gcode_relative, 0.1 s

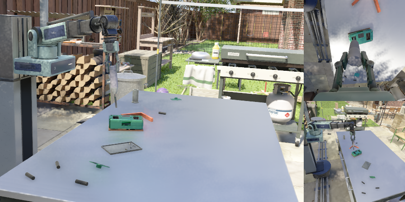R 587 -320 292, 13 -5 -99, 98 15 13, 37. Base. Camera 1145 -2028 555, -20 95 -23, 98 21 5

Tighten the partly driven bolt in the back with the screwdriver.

G91 G1 X22.0 Y3.6 Z1.3 A0.4 B1.1 C0.1 S1.4
